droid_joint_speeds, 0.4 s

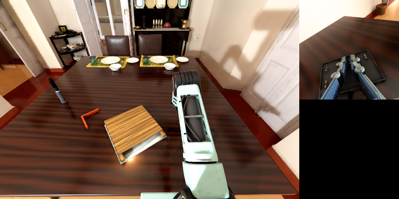R joints -1 63 -9 88 -40 75 -29, 411 -238 24, -55 -67 -50, -77 64 0, 10. Torso joints 304. Base. Camera 4 134 688, 75 -1 -66, -1 -100 0

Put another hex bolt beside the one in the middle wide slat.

[0.00, 0.01, 0.00, -0.01, 0.00, 0.00, 0.00, 0.96, 0.000, 0.000, 0.000, 0.000]
